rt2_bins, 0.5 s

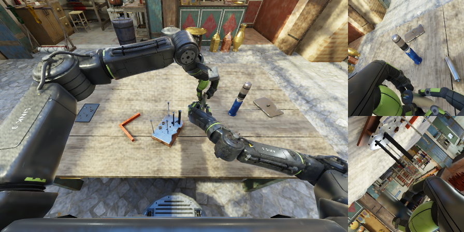R 476 -117 190, 96 -27 -5, 26 95 -18, 21, tips 21 25 125, 24 63 125, 5 60 123, -10 43 56, -22 42 51. L 481 -127 239, 0 0 -100, -50 87 0, 20, tips 15 -24 124, 23 -58 125, 6 -59 125, -10 -40 58, -21 -40 53. Base. Head 0 50. Camera 100 -2 569, 64 0 -77, 0 -100 0

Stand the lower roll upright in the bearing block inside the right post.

0 128 128 128 128 128 128 169 130 106 133 130 143 131 128 142 132 128 128 128 128 128 128 128 128 128 128 128 128 241 128 128 128 128 128 128 128 128 128 127 127 127 128 127 127 128 128 128 128 128
